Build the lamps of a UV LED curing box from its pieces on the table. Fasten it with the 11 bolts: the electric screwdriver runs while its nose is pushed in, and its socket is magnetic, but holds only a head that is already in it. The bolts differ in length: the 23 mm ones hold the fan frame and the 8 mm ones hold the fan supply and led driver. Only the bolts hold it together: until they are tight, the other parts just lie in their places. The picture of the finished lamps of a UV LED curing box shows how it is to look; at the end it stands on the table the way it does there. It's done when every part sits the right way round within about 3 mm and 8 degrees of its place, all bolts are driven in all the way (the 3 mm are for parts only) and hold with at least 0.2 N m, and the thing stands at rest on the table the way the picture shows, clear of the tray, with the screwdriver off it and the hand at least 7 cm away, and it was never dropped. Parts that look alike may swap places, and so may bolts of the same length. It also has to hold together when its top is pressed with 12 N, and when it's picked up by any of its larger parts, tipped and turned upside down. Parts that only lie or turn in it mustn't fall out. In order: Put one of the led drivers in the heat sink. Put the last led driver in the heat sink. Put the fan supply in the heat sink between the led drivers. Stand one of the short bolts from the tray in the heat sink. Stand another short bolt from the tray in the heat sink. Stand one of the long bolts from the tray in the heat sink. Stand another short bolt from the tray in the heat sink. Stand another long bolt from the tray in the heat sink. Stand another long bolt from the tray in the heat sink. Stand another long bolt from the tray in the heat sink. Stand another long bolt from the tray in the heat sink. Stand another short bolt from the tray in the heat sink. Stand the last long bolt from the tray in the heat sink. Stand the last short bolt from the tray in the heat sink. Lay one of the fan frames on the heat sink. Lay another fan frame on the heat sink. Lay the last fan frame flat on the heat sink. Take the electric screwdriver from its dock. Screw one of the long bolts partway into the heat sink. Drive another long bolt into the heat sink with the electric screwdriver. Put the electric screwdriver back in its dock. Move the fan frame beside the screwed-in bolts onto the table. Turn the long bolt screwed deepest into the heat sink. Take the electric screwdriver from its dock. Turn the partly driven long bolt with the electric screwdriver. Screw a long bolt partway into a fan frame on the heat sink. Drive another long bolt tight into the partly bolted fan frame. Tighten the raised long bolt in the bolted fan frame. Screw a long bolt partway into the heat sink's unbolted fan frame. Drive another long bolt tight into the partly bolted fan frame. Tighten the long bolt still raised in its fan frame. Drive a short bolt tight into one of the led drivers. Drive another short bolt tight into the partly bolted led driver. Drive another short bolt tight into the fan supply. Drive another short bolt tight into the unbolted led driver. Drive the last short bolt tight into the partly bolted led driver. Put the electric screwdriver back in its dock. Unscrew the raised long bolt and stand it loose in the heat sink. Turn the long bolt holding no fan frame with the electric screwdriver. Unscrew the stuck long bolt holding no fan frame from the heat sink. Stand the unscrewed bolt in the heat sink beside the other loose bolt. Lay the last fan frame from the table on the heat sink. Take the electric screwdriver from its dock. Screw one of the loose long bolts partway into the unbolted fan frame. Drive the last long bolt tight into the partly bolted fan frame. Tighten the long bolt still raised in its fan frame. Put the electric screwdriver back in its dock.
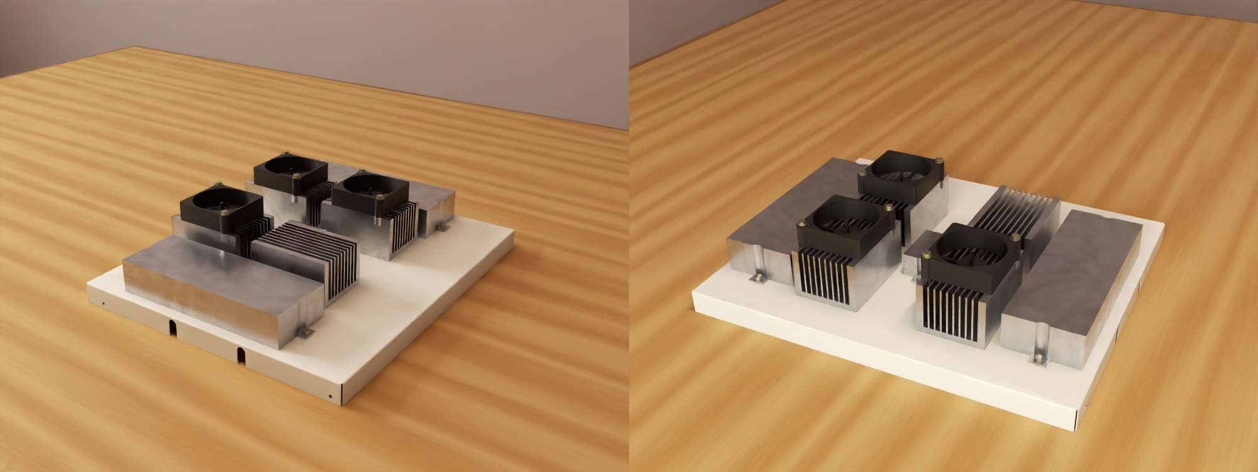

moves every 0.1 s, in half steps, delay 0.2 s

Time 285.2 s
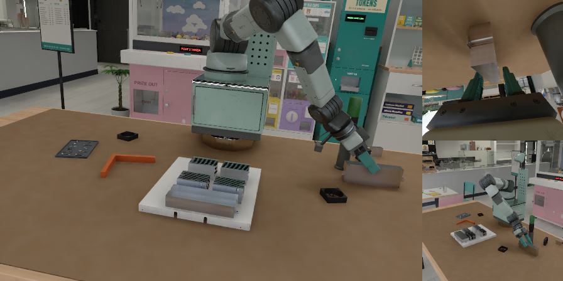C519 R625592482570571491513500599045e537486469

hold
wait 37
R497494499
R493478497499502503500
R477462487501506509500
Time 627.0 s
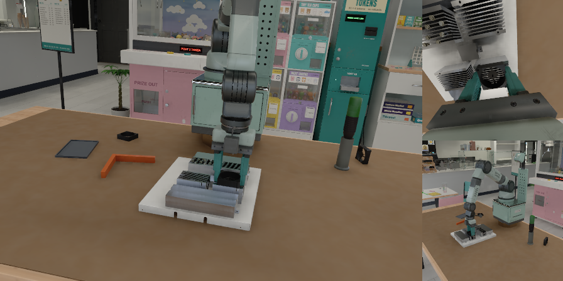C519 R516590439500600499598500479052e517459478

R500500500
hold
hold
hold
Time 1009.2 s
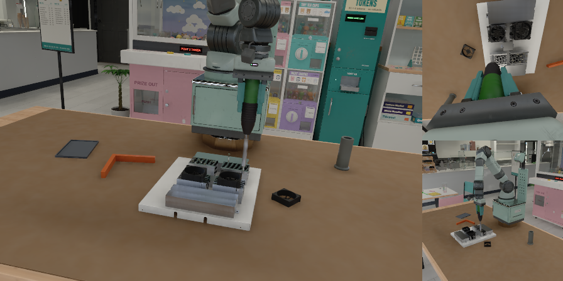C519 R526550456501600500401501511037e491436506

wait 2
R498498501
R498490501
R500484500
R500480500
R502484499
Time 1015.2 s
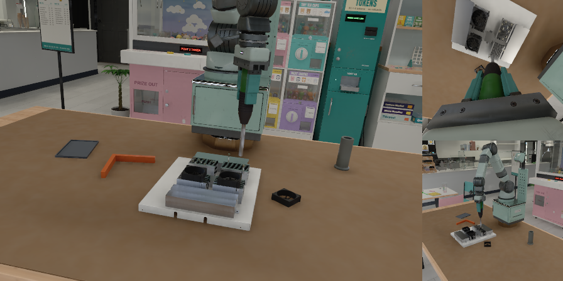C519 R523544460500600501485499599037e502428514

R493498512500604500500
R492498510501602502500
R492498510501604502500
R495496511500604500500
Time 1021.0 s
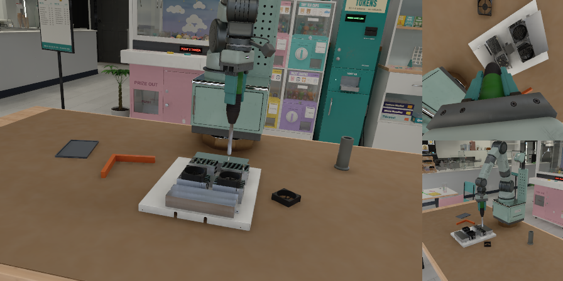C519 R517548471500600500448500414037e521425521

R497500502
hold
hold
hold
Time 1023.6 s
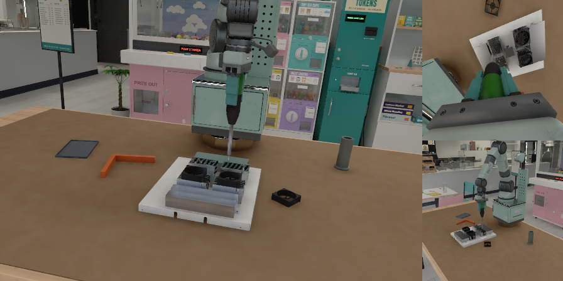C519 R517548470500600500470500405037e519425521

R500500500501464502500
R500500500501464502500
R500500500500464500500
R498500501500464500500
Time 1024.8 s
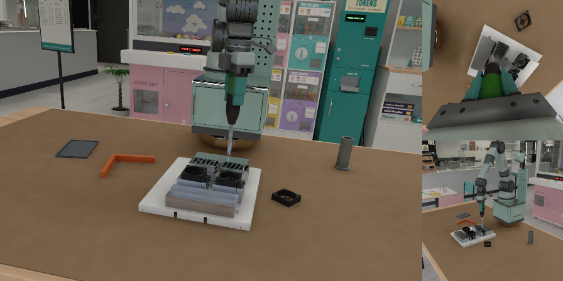C519 R517548471501600500546500411037e515425521

R500500500501472502500
R500500500501478502500
R500500500500484500500
R500498500500490500500
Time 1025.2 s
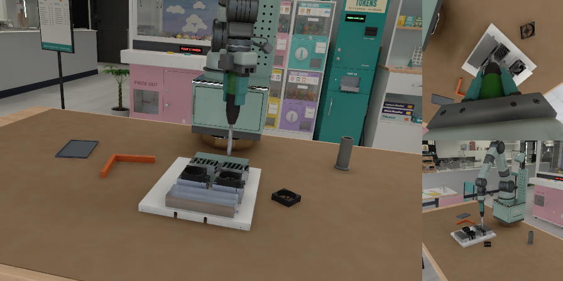C519 R517548471501600500565500424037e515425521

hold
R500500500
hold
hold
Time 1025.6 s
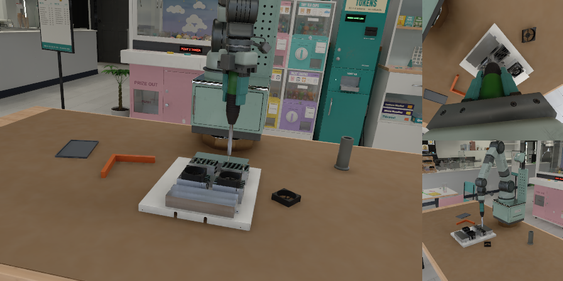C519 R517548471501600500569500428037e514425521

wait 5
R498500501500490500500
R498500501500474500500
R500498500501456502500
R500500500501440502500
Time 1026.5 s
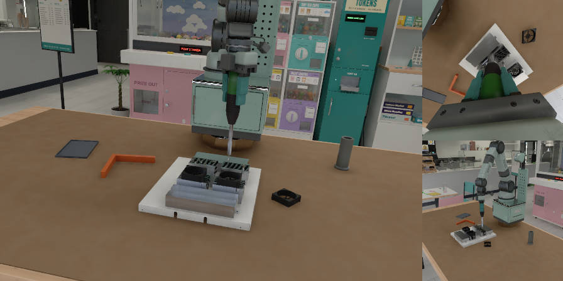C519 R517548471501600500575499433037e514425521

R500500500500424500500
R498498501500410500500
R498500501501404502500
R498500501501402502500
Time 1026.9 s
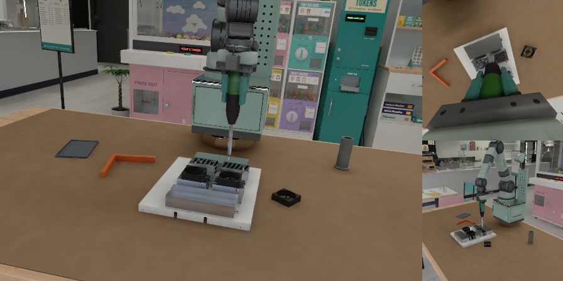C519 R517548471501600500598499479037e511425521

R500500500500404500500
R500500500500406500500
R499498498501404502500
R500500500501402502500
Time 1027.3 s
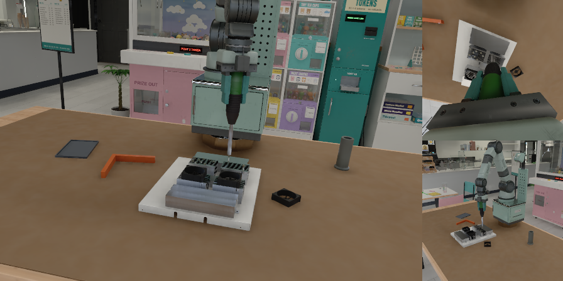C519 R517548471501600500589500546037e508425520

R498500501500402500500
R498500501500404500500
R498500501500402500500
R500500500501402502500
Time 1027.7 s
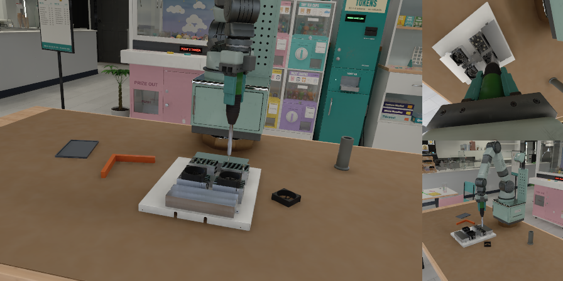C519 R517548471501600500539500592037e504425520

R500500500501404502500
R500498500501404502500
R498498501500402500500
R498500501500404500500
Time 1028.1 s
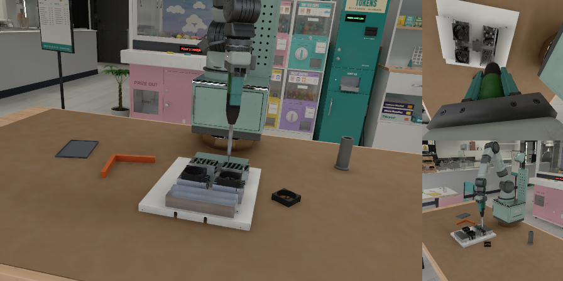C519 R517548471500600500470500595037e500426520

R500500500501404502500
R500500500501404502500
R500500500501404502500
R498500501501406502500
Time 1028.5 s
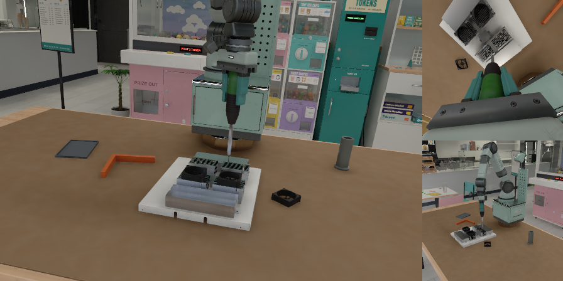C519 R517548471500600500416500554037e494428519

R498498501501416502500
R498498501501426502500
R498500501501442502500
R498500501501460502500
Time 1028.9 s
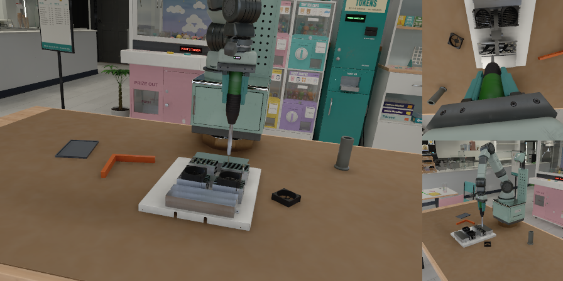C519 R517548471500600500400500496037e488430519

R498500501501478502500
hold
hold
hold
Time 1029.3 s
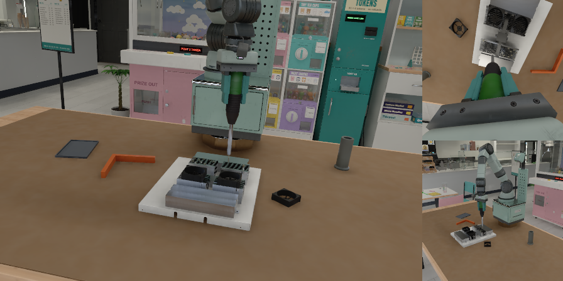C519 R517548471501600500403501476037e485430518

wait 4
Re522492500
hold
R500496500
R498494501
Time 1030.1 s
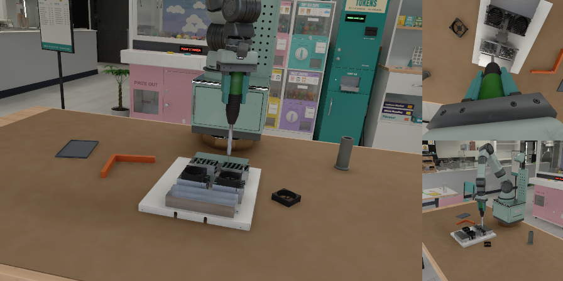C519 R517548471501600500403501477037e488429519

R500488500
R500484500
R500482500
R500484500
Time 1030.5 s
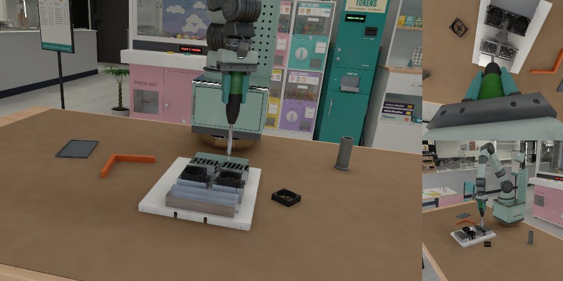C519 R517547471500600500403500477037e489429520

R500484500
R500484500e494498509
R500484500
R499486498e488500508
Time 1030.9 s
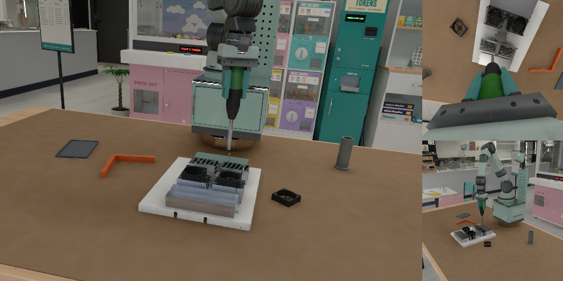C519 R517544471500600501403500477037e489428522

R499488498
hold
hold
hold
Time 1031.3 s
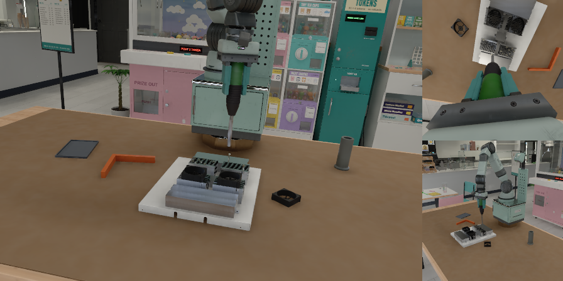C519 R516542471500600501403500477037e487428523

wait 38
R500490500500508500500
R497478499500522500500
R493476500500542500500
R488482501500562500500
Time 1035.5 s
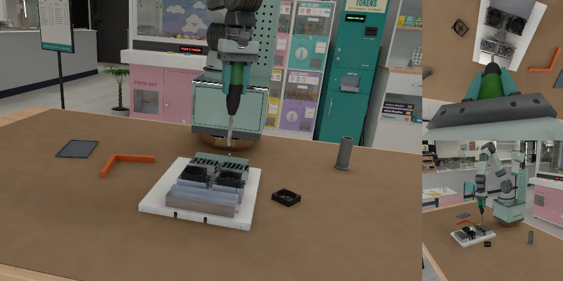C519 R516541471500600501402500480037e488427525

R488490501500572500500
R487494499500578500500
R486496500500578500500
R486496500500578500500
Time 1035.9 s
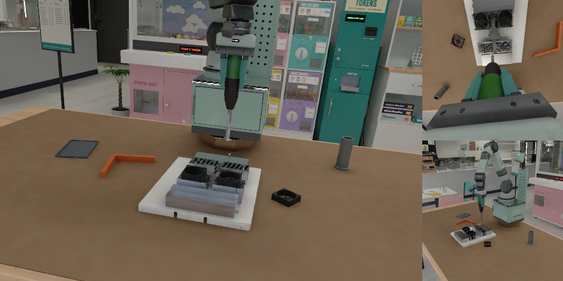C519 R514538471500600500403500524037e493425528

R487498502501574502500
R488498501501576502500
R487498499500576500500
R486498500498578501500
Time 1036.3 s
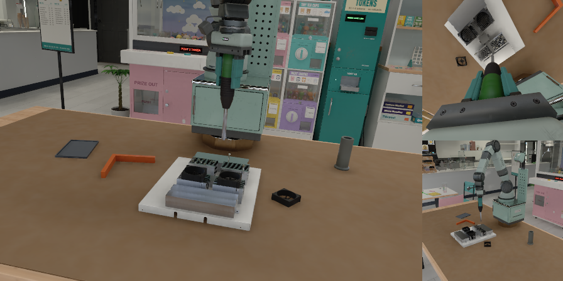C519 R511538471500600501430499572037e497423529

R487500502500576500500
R488500503500576500500
R487500502500578500500
R487498502500576500500
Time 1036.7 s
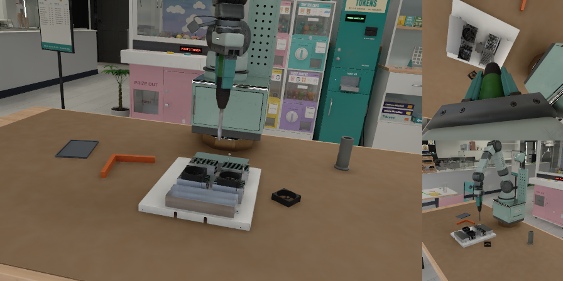C519 R509538471500600500478500598037e500423529

R486498500500576500500
R487500502500576500500
R487500502500578500500
R487500502500578500500
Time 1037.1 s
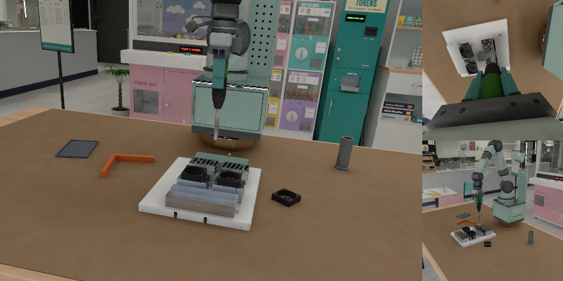C519 R506538471500600500533500595037e501422530

R488500501500576500500
R487502502500576500500
R487502502500576500500
R488504501500576500500
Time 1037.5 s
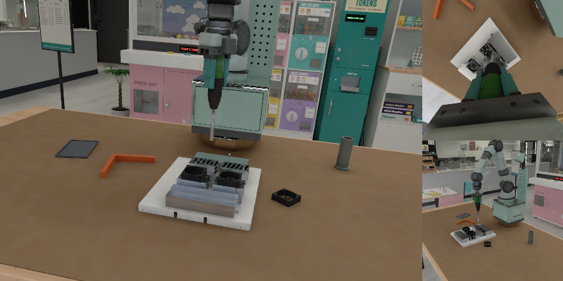C519 R503539472500600500578500563037e503422529

R488506501500578500500
R487506502500576500500
R488510503500566500500
R491516504500554500500
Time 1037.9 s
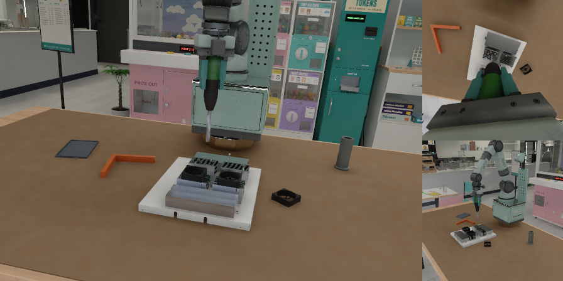C519 R501540472500600500599500513037e503423528

R495518503502534499500
R497510502502516499500
R500506500500504500500
R500504500
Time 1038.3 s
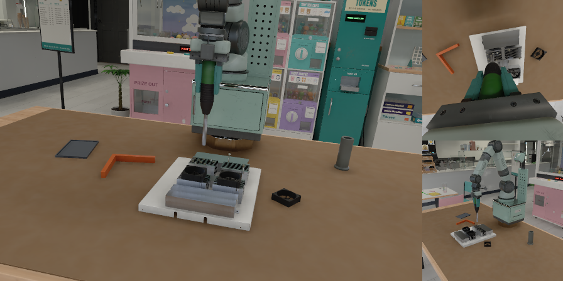C519 R499544472500600500598500480037e503423526

R500504500
R499502498
hold
hold
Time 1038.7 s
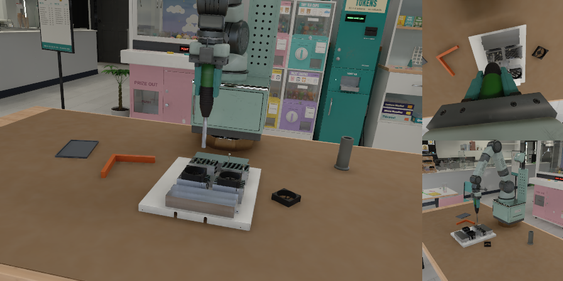C519 R499545472500600500598500479037e502424525

hold
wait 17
R502504499
R503514501
R503520501
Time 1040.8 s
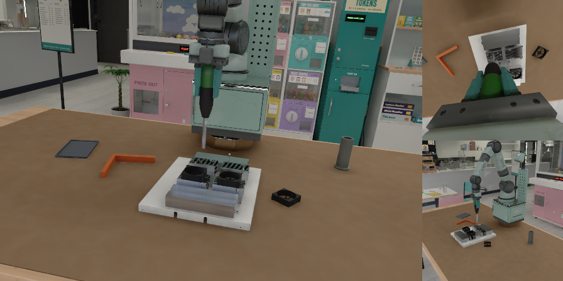C519 R499545472500600500598500479037e502424524

R502522499
R502520499
R500518500
R500512500
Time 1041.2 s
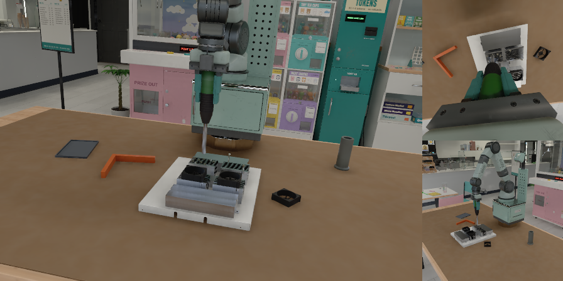C519 R499550472500600500598500479037e501426520

R500508500
R500506500
R500506500
R500506500
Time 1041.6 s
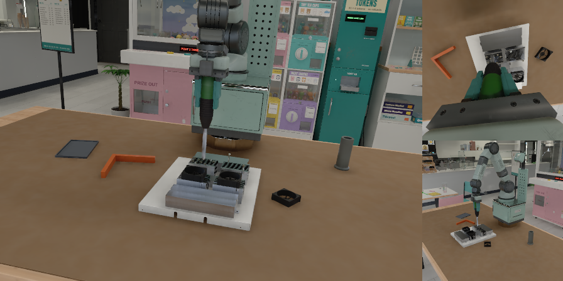C519 R499553472500600500598500479037e501427518

R500508500
R500510500
R500512500
hold
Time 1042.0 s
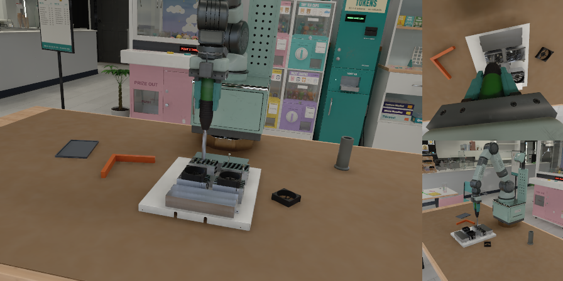C519 R499554472500600500598500479037e500427517

hold
hold
hold
hold
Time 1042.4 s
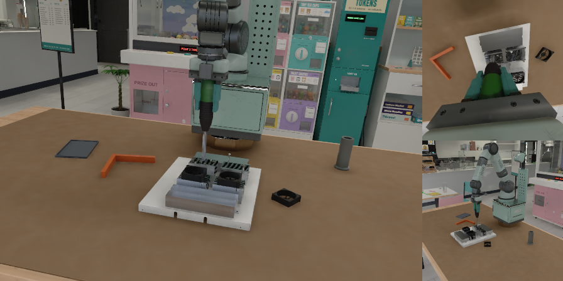C519 R499554472500600500598500479037e500427517

hold
hold
hold
hold
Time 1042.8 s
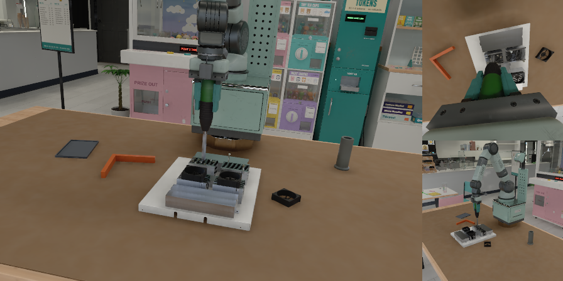C519 R499554472500600500598500479037e500427517

hold
hold
hold
hold
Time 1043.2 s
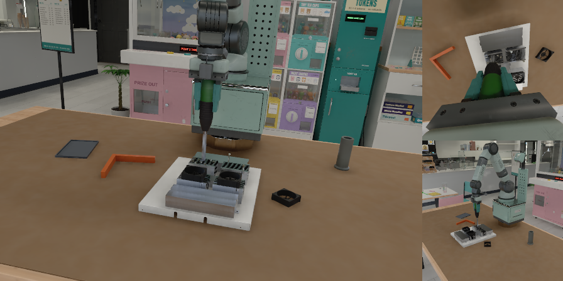C519 R499554472500600500598500479037e500427517

R499504503
R499488503
R498468501
R496444491
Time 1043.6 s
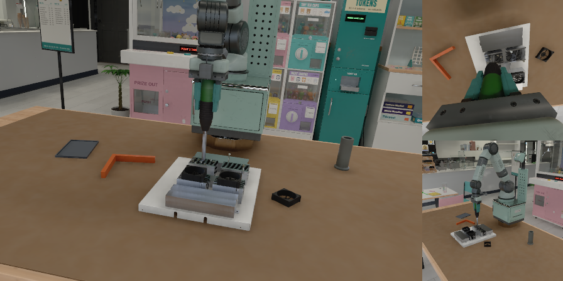C519 R499553472500600500598500479037e500427518

R491428477
R481426448
R470442424
R466462414e472518463
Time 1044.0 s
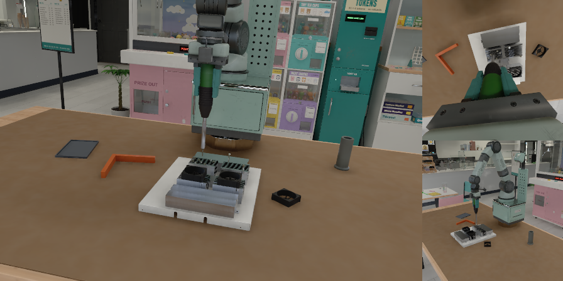C519 R497541467500600500598500479037e502424524

R466480422
R474500445
R485514467
R493516486
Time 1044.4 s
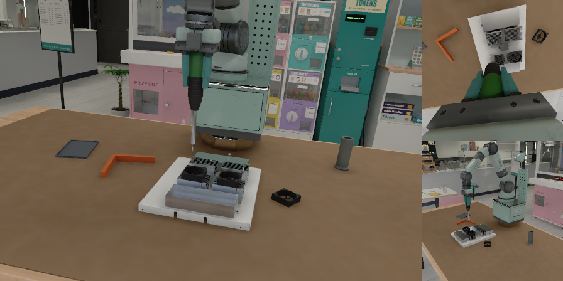C519 R491536452500600500598500479037e497428516

R497510495
R500506500
R501504502
R500504500
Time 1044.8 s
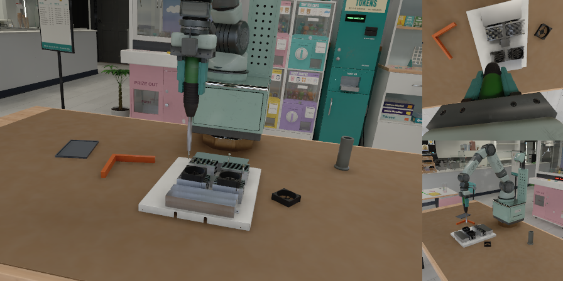C519 R490539450500600500598500479037e496430514

R498504501
hold
R500500500
hold
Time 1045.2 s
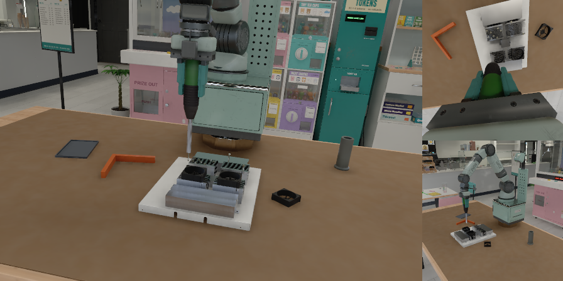C519 R490540450500600500598500479037e496430513

hold
hold
hold
hold
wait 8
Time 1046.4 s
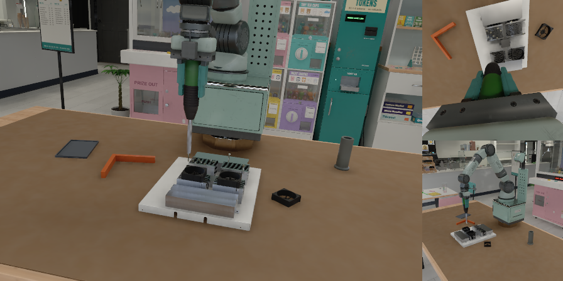C519 R490541450500600500598500479037e495430513

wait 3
R498502501
R499506503
R499510503
R500510500
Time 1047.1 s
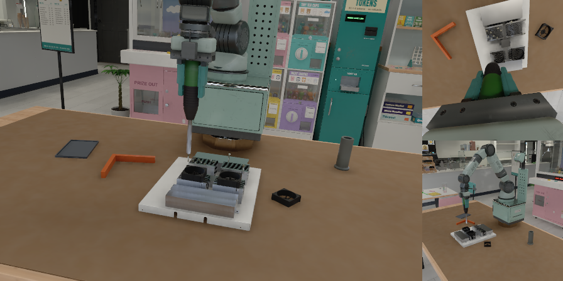C519 R490541450500600500598500479037e495430513

R500510500
R500508500
R501508502
R501508502
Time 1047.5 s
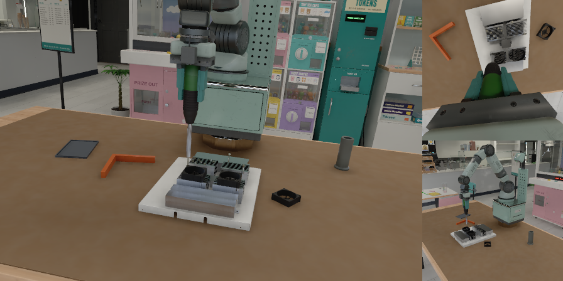C519 R490544450500600500598500479037e495431511

R501508502
R501508502
R500508500
R502508499
